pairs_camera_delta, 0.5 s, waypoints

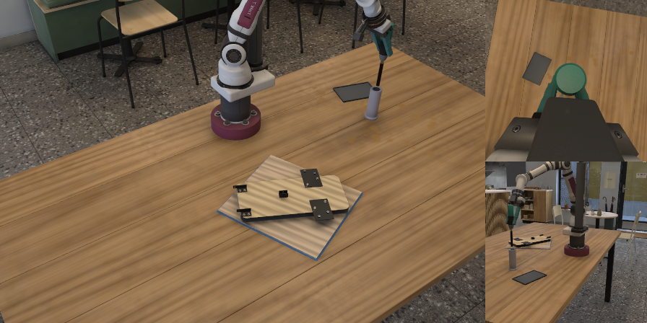R 451 -355 1610, 41 46 78, 59 52 -62, 30. Camera 1045, 0 -76 -65

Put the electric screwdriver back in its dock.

position x=-1 y=+49 z=+45 grip=-29
